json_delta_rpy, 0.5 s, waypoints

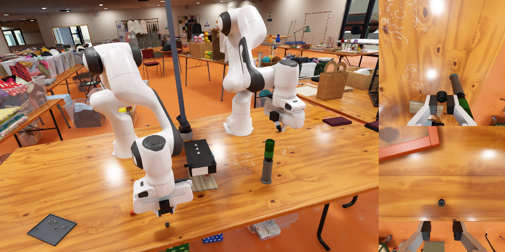R 640 -212 72, 0 -1 -100, 0 100 -1, 32. L 464 347 214, 0 1 -100, 99 13 0, 13. Camera 1190 -217 651, -88 19 -43, 24 97 -7

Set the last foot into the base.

{"right": {"position": {"x": -0.2, "y": 0.2, "z": 0.2}, "rotation": {"roll": 0.0, "pitch": -0.1, "yaw": 0.0}}, "left": {"position": {"x": -45.9, "y": -186.1, "z": 8.8}, "rotation": {"roll": -0.3, "pitch": 0.2, "yaw": -2.7}, "grip": 0.12}}
